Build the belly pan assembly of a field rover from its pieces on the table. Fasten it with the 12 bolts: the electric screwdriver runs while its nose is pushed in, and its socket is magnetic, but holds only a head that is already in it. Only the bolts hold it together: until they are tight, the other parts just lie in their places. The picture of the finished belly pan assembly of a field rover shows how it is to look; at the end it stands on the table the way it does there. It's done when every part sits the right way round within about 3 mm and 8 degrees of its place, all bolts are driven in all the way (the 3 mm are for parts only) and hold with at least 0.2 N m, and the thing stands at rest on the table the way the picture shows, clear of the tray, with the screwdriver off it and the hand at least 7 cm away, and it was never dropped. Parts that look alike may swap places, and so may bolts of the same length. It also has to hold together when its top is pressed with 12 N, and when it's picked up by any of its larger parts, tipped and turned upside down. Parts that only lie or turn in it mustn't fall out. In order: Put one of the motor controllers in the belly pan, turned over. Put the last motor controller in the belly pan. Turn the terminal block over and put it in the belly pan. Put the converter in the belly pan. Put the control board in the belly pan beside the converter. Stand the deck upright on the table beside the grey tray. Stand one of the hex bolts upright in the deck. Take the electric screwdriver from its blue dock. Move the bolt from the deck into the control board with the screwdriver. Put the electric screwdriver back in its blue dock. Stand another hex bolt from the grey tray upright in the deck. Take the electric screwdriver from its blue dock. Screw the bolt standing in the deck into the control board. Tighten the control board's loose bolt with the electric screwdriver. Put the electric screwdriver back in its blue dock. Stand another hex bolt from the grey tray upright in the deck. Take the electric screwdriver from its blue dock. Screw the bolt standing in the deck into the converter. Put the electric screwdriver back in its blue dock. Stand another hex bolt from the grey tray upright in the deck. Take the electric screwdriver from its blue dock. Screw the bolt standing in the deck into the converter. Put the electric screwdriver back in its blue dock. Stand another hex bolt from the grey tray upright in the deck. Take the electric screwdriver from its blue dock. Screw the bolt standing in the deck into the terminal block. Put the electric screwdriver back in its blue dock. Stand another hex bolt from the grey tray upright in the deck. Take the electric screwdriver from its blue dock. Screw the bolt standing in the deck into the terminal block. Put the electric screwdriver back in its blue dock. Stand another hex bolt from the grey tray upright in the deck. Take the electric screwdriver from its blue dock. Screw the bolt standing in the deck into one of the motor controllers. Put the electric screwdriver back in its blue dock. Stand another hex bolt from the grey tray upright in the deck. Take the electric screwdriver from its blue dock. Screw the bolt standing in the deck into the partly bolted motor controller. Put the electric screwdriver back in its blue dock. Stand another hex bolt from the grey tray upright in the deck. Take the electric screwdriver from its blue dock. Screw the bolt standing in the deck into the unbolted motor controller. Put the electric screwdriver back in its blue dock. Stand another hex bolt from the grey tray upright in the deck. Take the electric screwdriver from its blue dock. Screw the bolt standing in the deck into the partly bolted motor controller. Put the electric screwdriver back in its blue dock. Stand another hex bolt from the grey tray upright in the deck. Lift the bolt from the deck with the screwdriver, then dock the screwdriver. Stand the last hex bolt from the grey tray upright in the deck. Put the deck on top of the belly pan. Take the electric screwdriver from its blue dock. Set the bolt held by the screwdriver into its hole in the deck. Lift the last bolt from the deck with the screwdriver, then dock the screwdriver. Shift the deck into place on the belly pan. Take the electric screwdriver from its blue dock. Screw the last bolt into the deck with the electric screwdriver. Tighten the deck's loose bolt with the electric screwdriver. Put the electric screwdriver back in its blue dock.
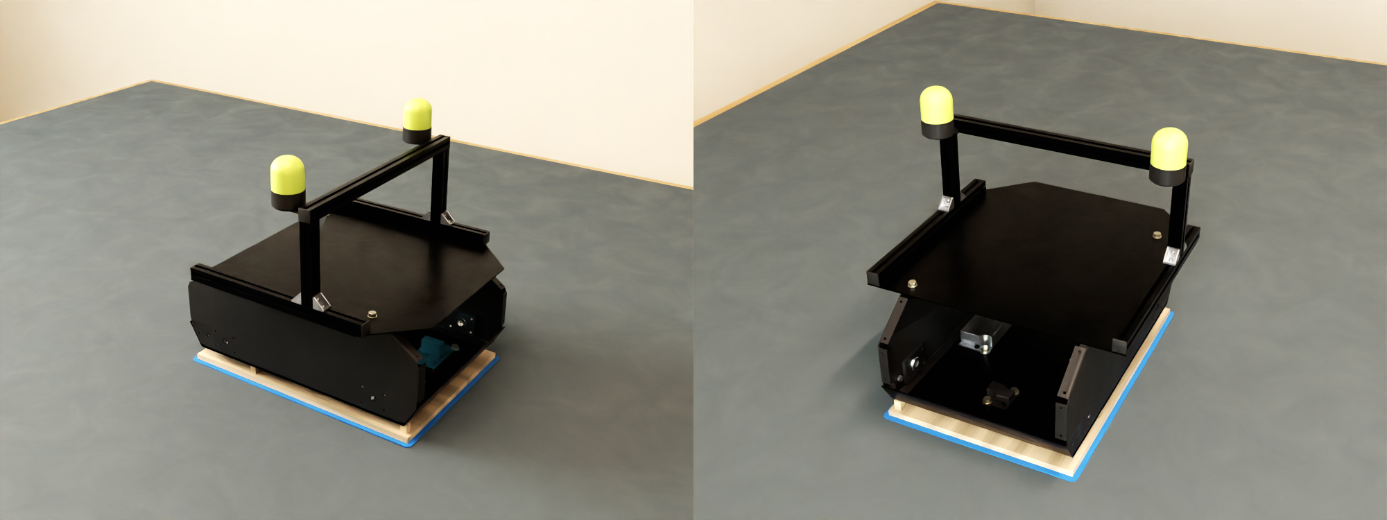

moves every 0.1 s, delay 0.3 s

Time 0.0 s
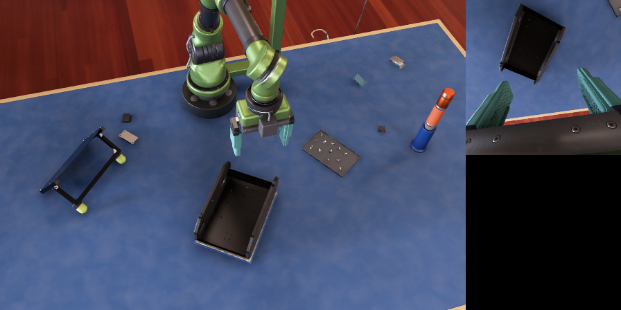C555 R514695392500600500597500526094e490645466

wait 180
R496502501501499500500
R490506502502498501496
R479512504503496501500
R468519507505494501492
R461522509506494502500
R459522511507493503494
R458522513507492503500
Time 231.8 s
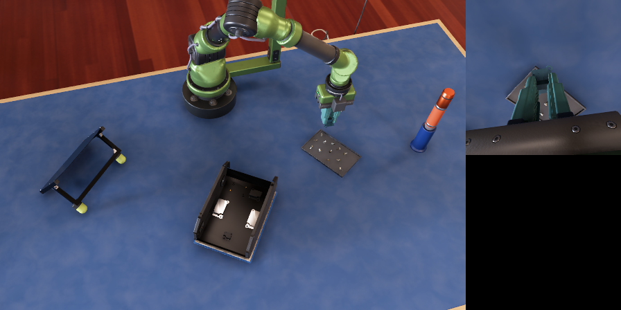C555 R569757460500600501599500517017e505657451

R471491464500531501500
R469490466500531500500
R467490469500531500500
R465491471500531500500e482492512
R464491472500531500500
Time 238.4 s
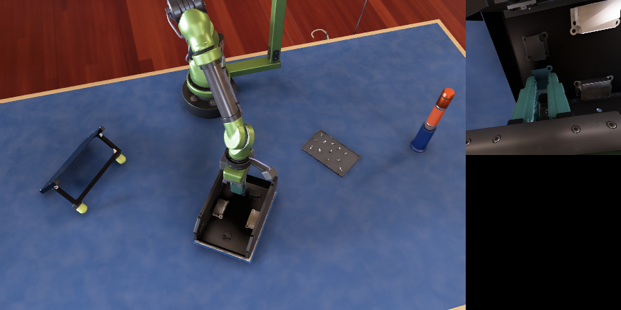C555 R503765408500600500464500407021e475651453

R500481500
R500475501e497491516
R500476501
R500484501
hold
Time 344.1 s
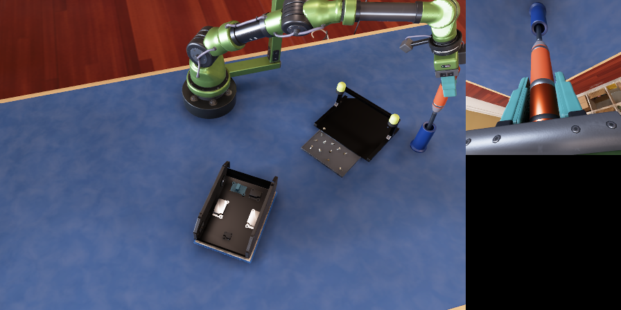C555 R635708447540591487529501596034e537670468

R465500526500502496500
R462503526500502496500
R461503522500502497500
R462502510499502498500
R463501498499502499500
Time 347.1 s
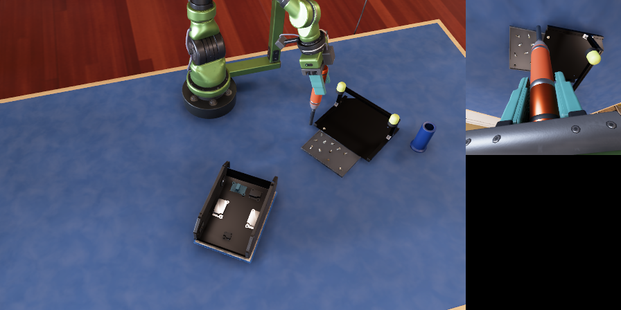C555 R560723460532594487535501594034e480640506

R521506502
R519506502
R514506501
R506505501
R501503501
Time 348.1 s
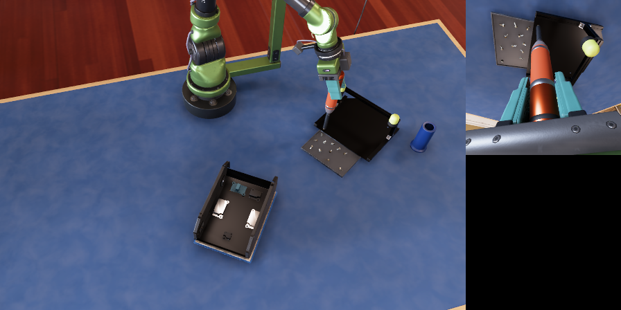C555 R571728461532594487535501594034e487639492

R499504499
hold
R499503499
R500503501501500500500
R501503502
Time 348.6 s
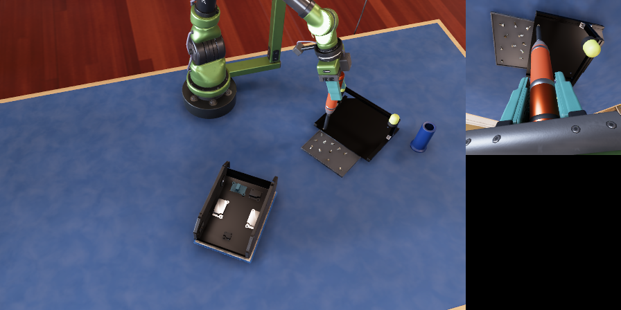C555 R571729461532594487535501594034e488639491

hold
R499503501
R499504501
hold
R498503499
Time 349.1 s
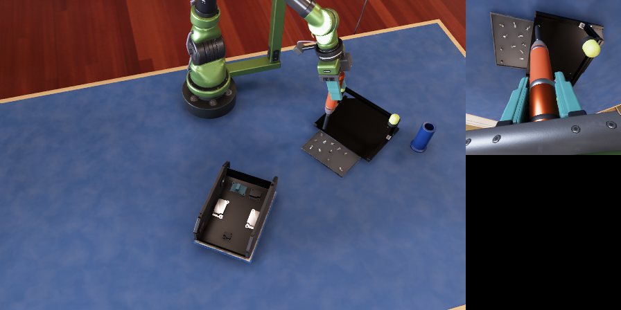C555 R571729461532594487535501594034e488639491

hold
R498502499
hold
R499502499
hold
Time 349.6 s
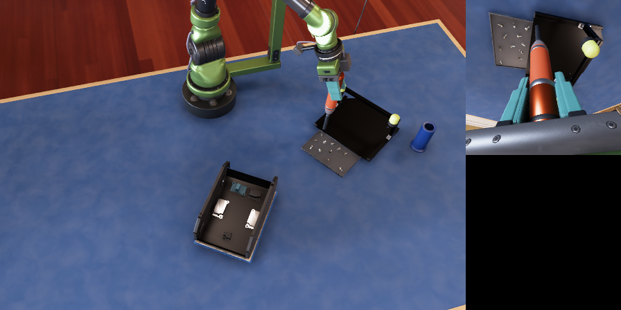C555 R571729461533594487534501594034e488639491

hold
R498501500
R498498500
R499495500
R500491500
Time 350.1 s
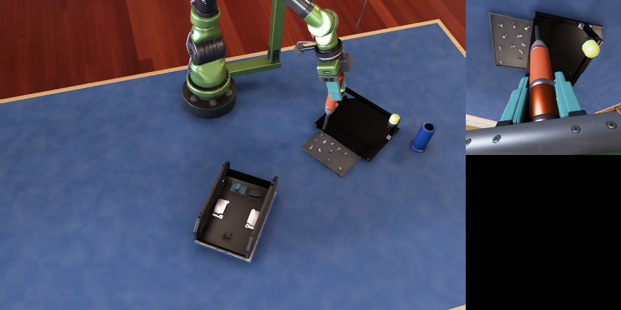C555 R571729461533594488535500594034e488639491

R497489500
R489489499
R482489499
R475491499
R475494499
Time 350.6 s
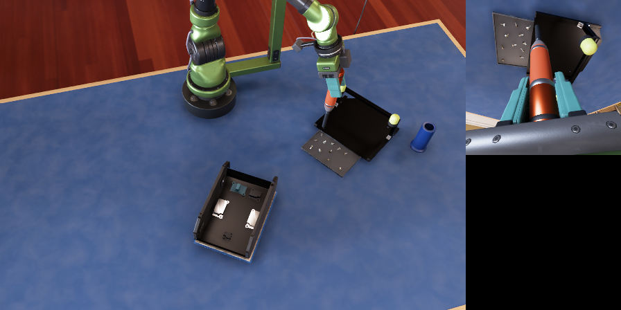C555 R570726461532594487535501594034e486639493

R485497500
hold
hold
hold
hold
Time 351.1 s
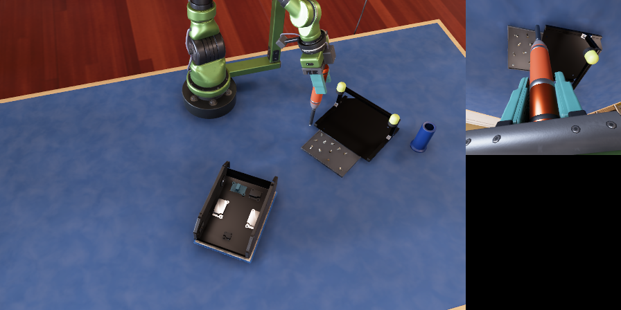C555 R560723461533594487535501594034e480640506

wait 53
R500498499
R499493498
R497488494500502500500
R493484487500505500500
R488482478500509500500
R482484469500513500500
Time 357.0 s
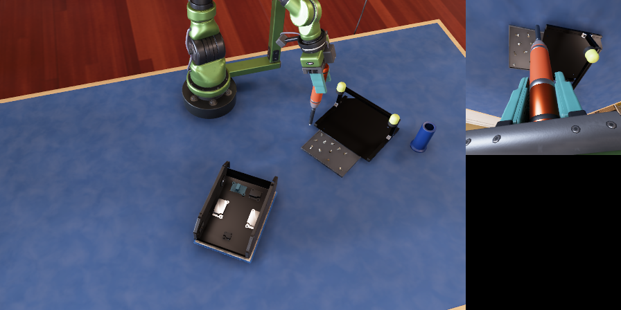C555 R560721460532594487535501594034e480640506

R477487463500515499500
R474490461500516499500
R473490461500516500500
R472489461500516500500
R471488462500516500500
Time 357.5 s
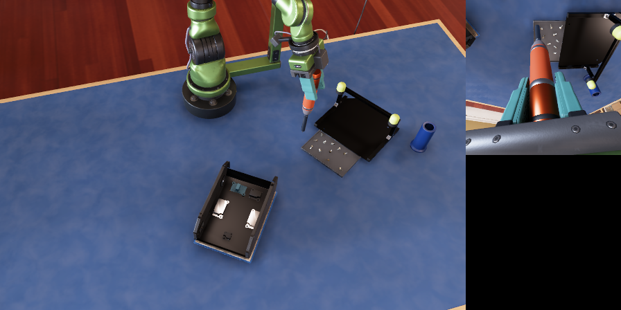C555 R550713445530594481554500584034e479640508

R470489462500516500500
R468491464500516500500
R467492466499516500500
R466491467499516500500
R464490469500516500500
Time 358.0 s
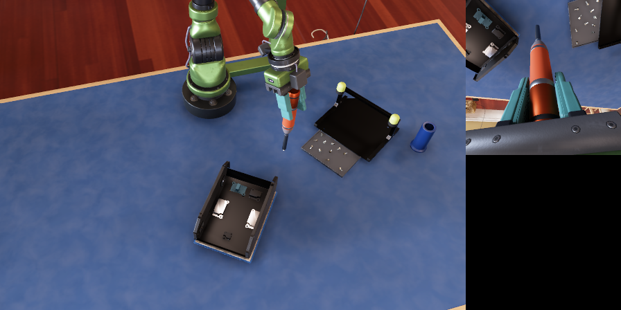C555 R534707423522594474577499563034e481640505

R464491471500515499500
R467495474500514499500
R472502478500512500500
R480514485499508501500
R489524492499504500500
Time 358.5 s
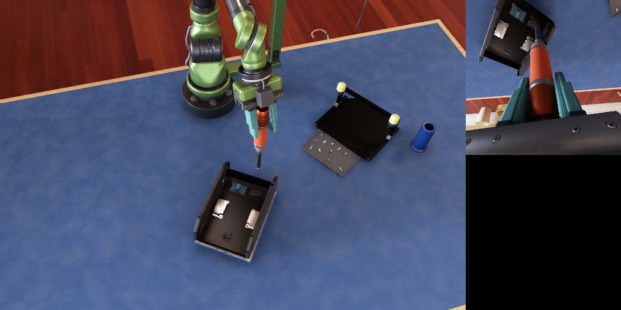C555 R515703406515594468593499538034e482639499

R496531497500502500500
R499531500
R500524501
R500514501
R500506501
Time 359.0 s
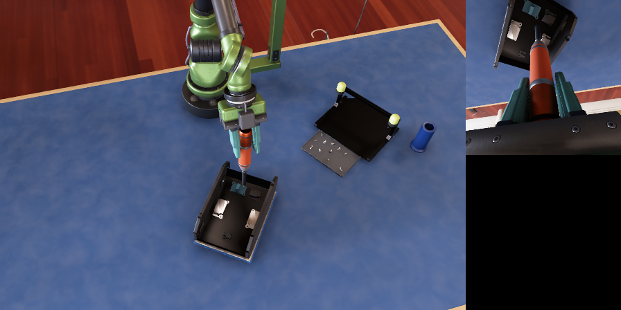C555 R507715400511593466596499527034e483639493

hold
hold
hold
hold
hold
hold
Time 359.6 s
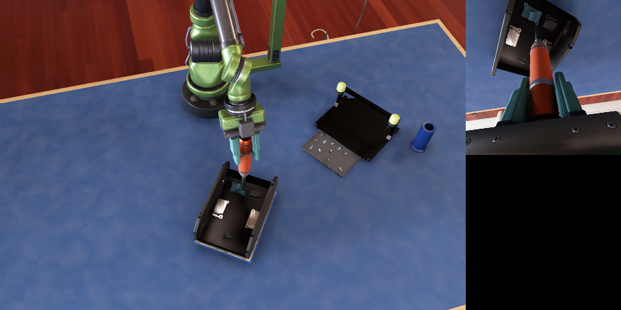C555 R507720401511593466596499528034e483639490

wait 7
R500502500
R500505500
R500506500
R500505500
R500504501
R500502500
hold
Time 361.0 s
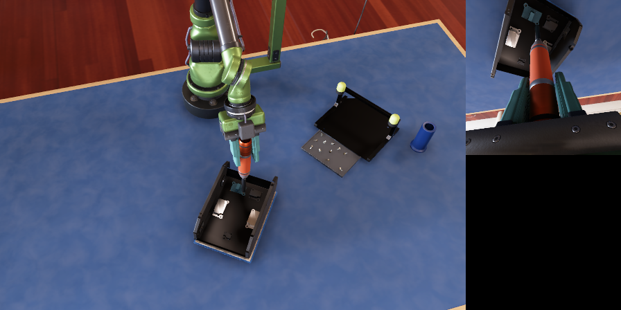C555 R507722400511593466596499528034e483639490

R500499500
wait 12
R500499499
R500500499
hold
hold
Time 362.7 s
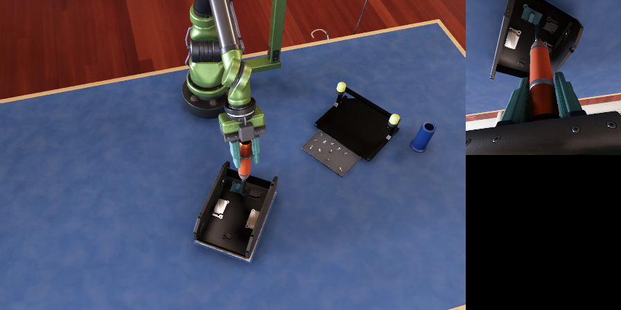C555 R507724400511593466596499528034e483639489

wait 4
R500500500
R500501501
R500502501
hold
R500501500
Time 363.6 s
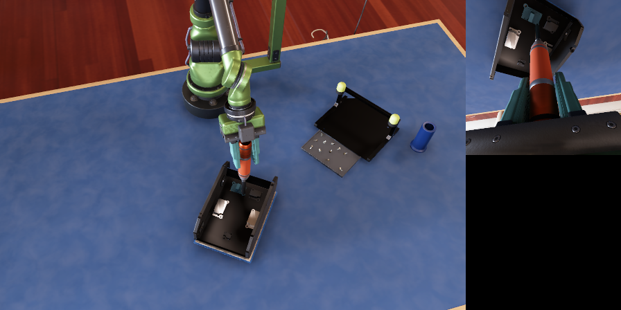C555 R507724400511593466596499528034e483639489

hold
hold
hold
hold
hold
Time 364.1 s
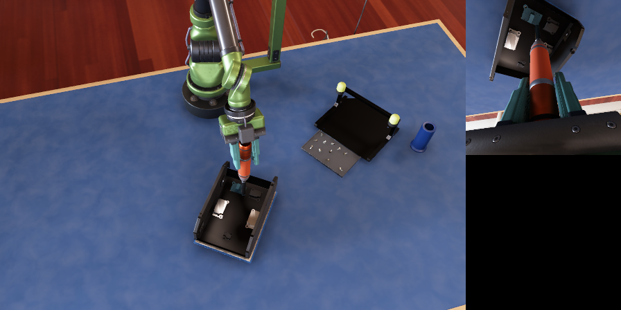C555 R507725400511593466596499528034e483639488

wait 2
R499500500
hold
R499500500
hold
R500500499
R501500499
hold
R502499500
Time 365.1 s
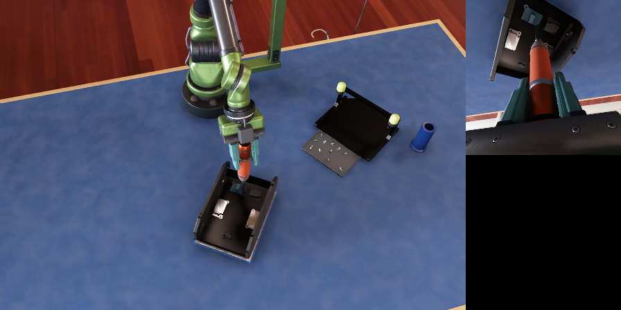C555 R507725400511593466596499528034e483639488

R501499501
hold
R499500501
R499500500
hold
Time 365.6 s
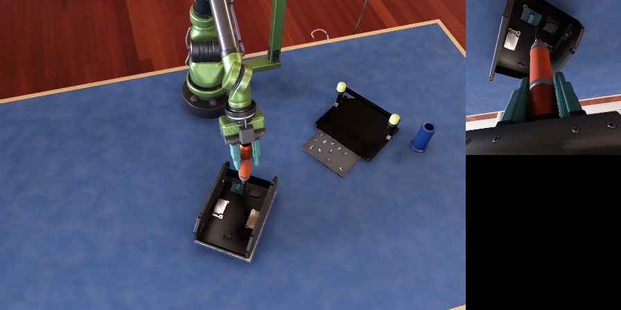C555 R508725400510593466596499528034e483639488

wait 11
R500502500
R501503500
R501504500
R500504500
hold
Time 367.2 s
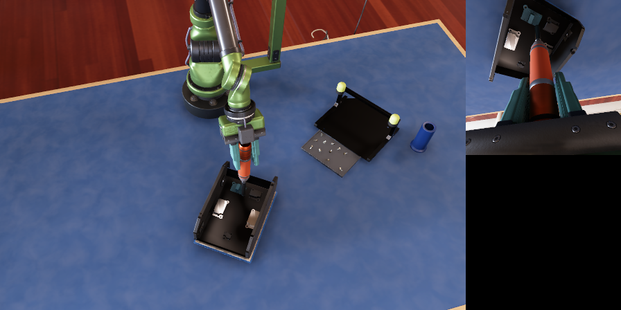C555 R507726400511593466596499528034e483639488

R500503500
hold
hold
hold
hold
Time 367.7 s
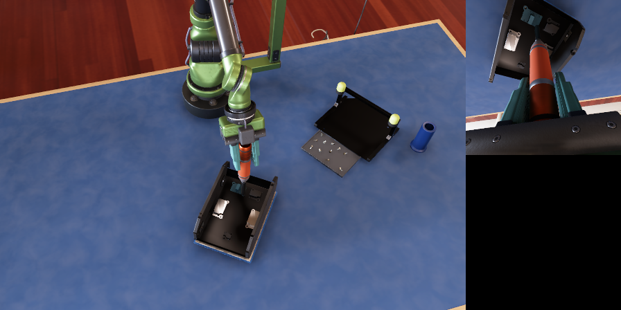C555 R507726400510594466596499528034e483639487

hold
hold
hold
hold
hold
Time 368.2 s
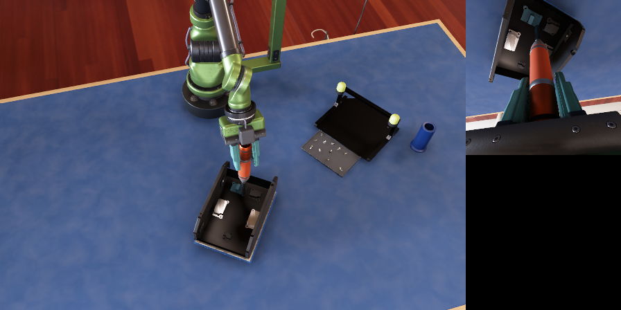C555 R508726400510594466596499528034e483639487

hold
R500499499
R500498499
R500499500
hold
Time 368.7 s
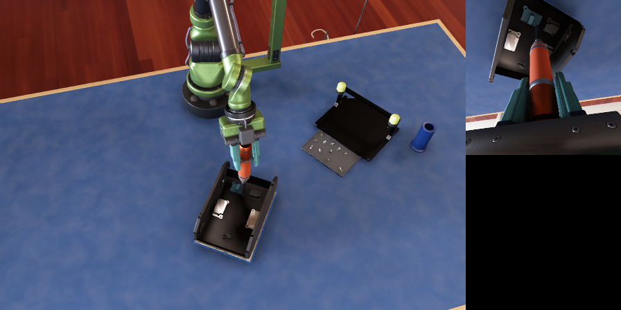C555 R508726400510594466596499528034e483639487

hold
hold
hold
hold
hold
R500498500
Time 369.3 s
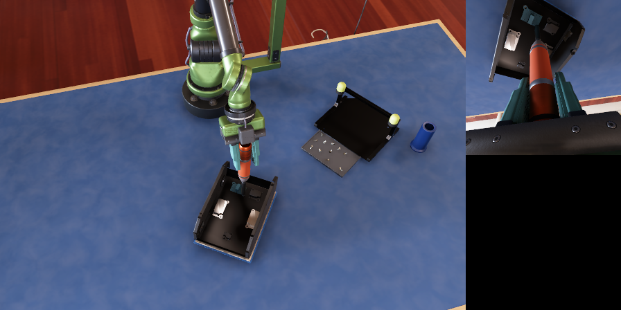C555 R508726400510594466596499528034e483639488

R500496500
R500493500
R500493500
hold
hold
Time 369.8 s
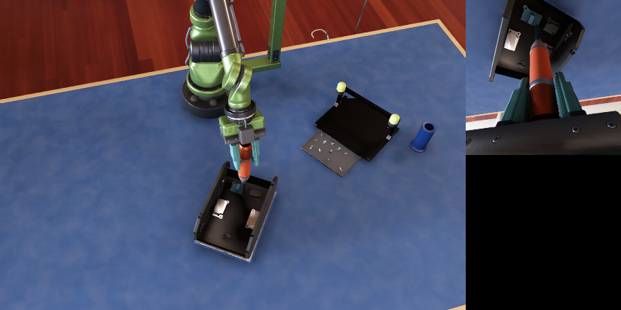C555 R508726400510594466596499528034e483639488

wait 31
R499497500
R499492500
R500484500
R500474501
R500466501
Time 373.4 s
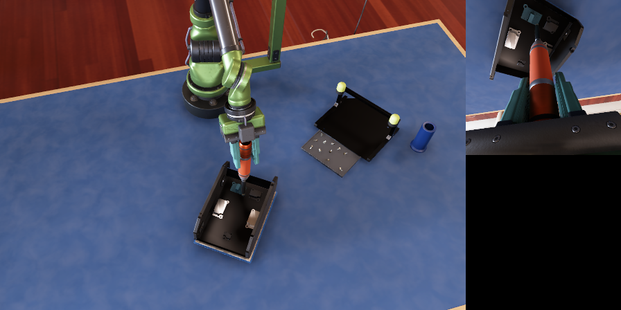C555 R507724400511593466596499528034e483639489

R501464501500499500500
R507466500500498500500
R519475500500496500500
R531484500499493500500
R540492501499491499500
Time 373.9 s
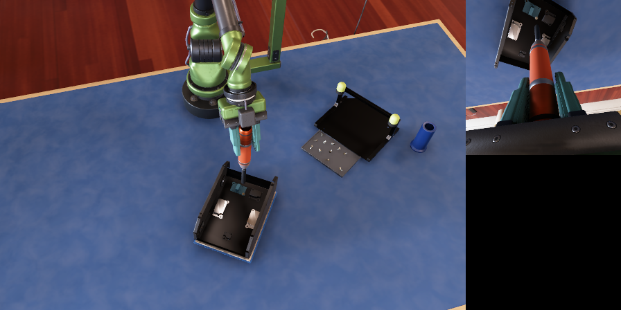C555 R507709401511593466596499528034e482639494

R547497502499489499500
R550499503499489499500
R550500504499489499500
R550501506499489499500
R549500507499489500500
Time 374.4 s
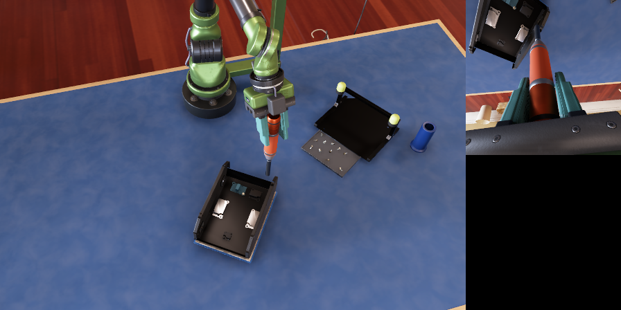C555 R525702401516593467591499541034e484639490

R549500510499489499500
R548500512499489499500
R547500513499490499500e510506479
R547499514499490499500
R547499515500490499500
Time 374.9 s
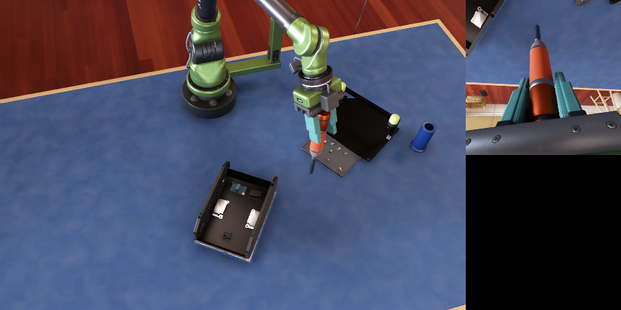C555 R550702404522593469582499558034e488641480

R548499518500489499500
R547499519499490499500
R546499520499490499500
R545499520499490499500
R543499521500490499500
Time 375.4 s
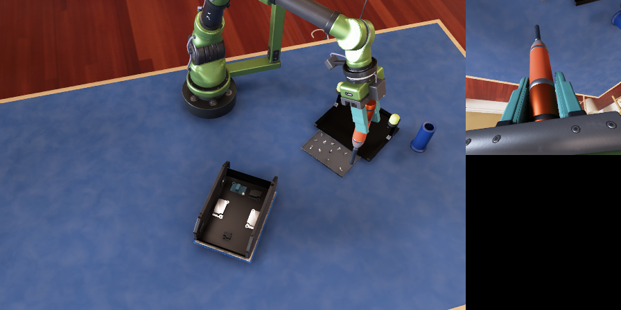C555 R579702413530592474567499574034e496645469

R543500522500491499500
R543501523499491498500
R543500525499490498500
R542499527500490499500
R540499528500491499500
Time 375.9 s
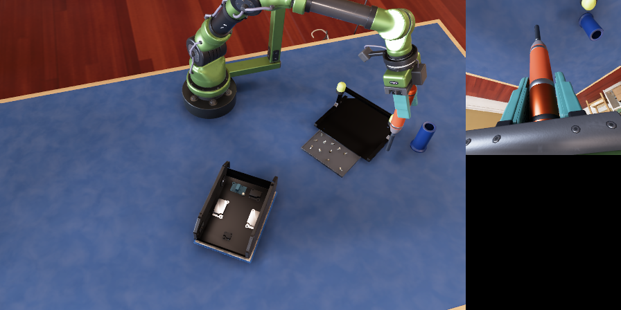C555 R602702423535591479554499584034e511652463

R538499528499491499500
R535501527499491499500
R530506524500493499500
R521512517500495499500
R512518510
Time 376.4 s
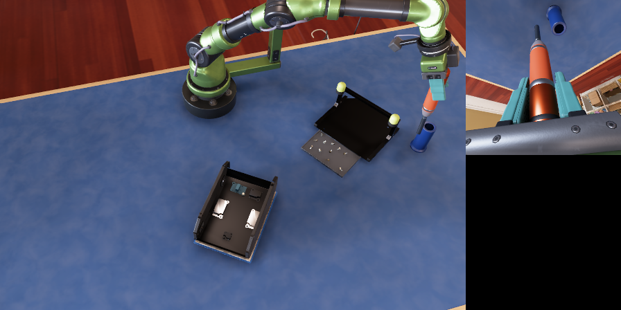C555 R627703439540591485536499593034e529663464

R506523503501499501500
R504525500501500502500
R504524498501500504500
R505522498501500505500
R504520498501500504500
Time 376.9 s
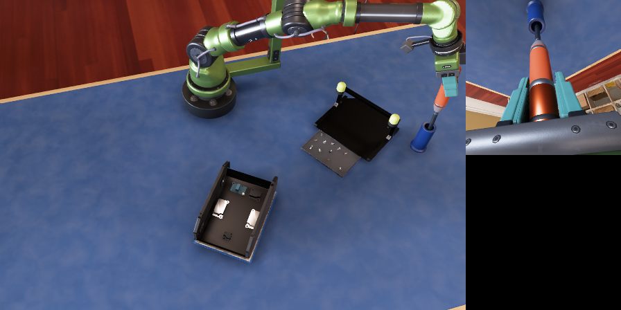C555 R637711447541591489529499596034e538671467

R503517499501500502500
R502513499
R501512500
R499510500
R499509500
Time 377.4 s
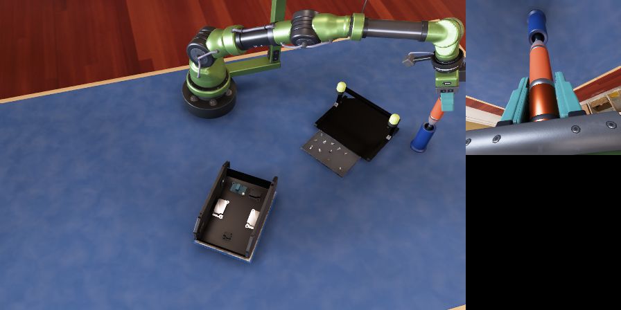C555 R639723446535593491529499596034e544680467

R500506501
R500504501
hold
R501500500500500500500
hold
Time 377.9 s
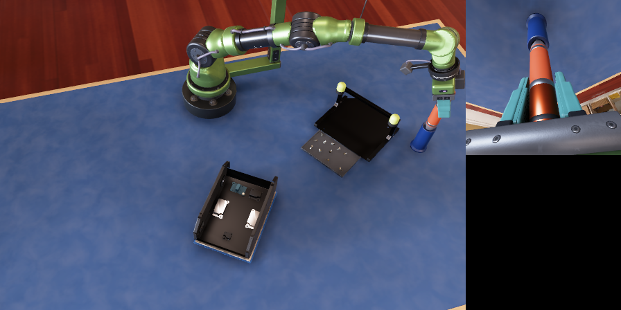C555 R639729446535593491529499596034e543680466

hold
R501500500500500499518
hold
hold
hold
hold
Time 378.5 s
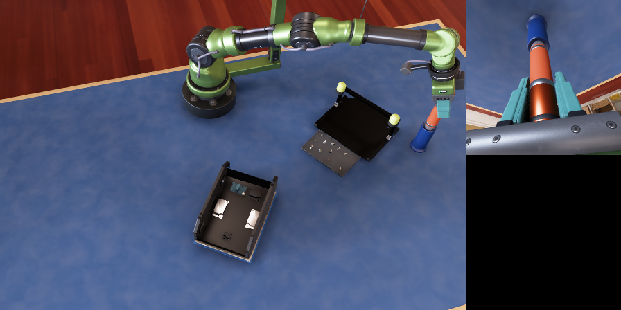C555 R639730446534594491529499596034e544680466

hold
hold
R500494500
R499485500
R495475501
R491469502
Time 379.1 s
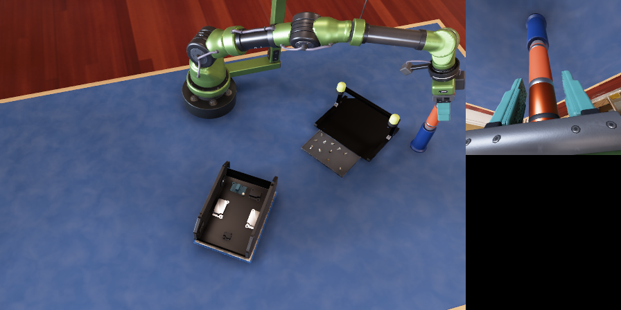C555 R640729446535593491529499596052e543680466

R489469503
R489473503
R493483502
R497494501
hold
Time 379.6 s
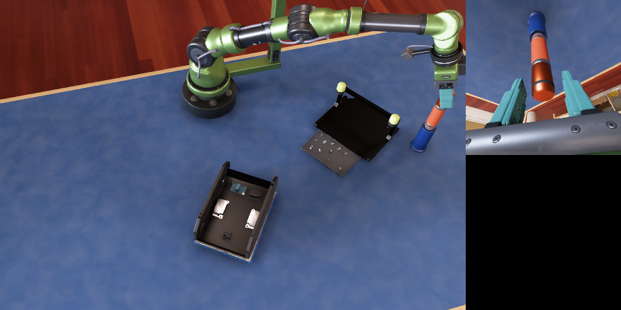C555 R636716447535593491529499596052e541675468

hold
hold
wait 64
R498502500500499501503
R493506499500497502500
R487512498501495502496e486490487
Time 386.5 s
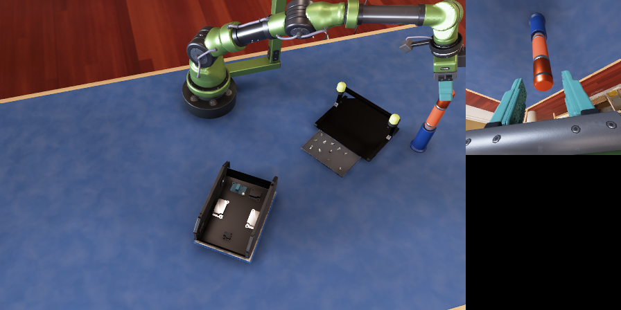C555 R634712448535593491529499596052e540673468

R479519495501492503500
R472526494501490505491
R468529495501488506500
R466531495501487507488
R465532494500487507500
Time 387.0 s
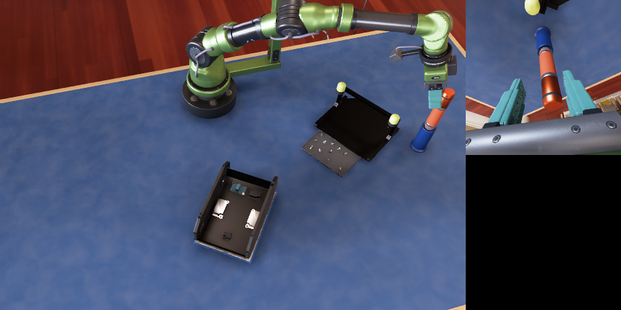C555 R627719446531595495519499598055e534669463

R465531494500487507497
R465530493500488507500
R465529493499488507500
R465530493499487507500
R466531493499487507495e489502487
